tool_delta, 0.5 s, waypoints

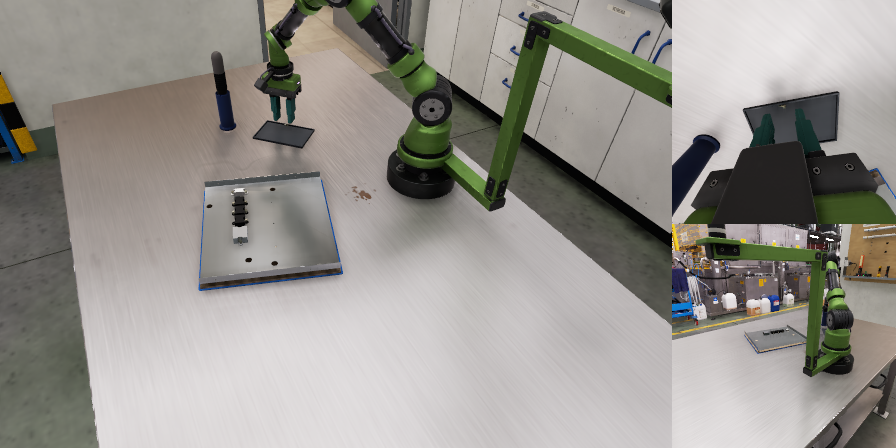R -143 712 1232, 0 100 0, 94 0 -33, 32. Camera 752, 0 67 74, 100 0 0

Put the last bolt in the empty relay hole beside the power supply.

R499499524500500500492
